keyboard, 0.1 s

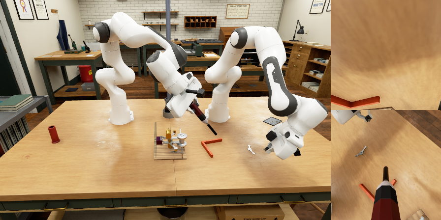R 123 354 757, 61 79 2, -54 44 -72, 28. L 473 556 714, -50 86 13, -28 -2 -96, 3. Camera 674, -1 43 90, 100 1 0

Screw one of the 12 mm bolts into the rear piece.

R> x28 L> a21 r2 w1 i1 q1 j1 x3
